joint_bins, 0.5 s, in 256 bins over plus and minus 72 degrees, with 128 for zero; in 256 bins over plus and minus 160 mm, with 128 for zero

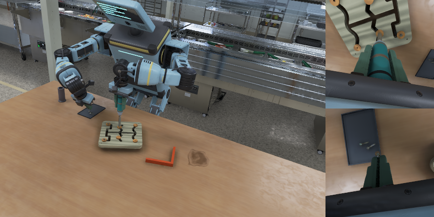R joints 110 15 -89 72 -73 104 -123, 478 -70 87, -52 -2 -86, -5 100 0, 3. L joints 121 35 -86 105 92 -94 69, 496 144 173, 1 0 -100, 0 -100 0, 30. Torso joints 373. Base. Camera 1470 762 838, -81 -32 -50, -42 90 11

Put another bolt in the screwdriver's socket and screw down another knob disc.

116 125 144 105 146 96 184 0 128 128 128 128 128 128 128 3 128 128 128 128
